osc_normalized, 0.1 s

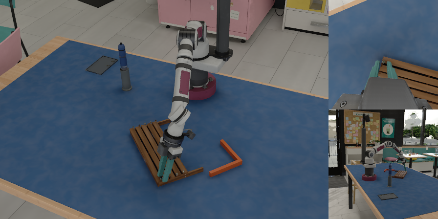R 566 128 41, 28 -16 -95, -50 -87 0, 20. Camera 1446 665 1130, -68 -40 -61, -46 88 -6

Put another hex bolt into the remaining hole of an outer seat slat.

[0.000, 0.000, 0.031, 0.000, 0.000, 0.000, 0.47]
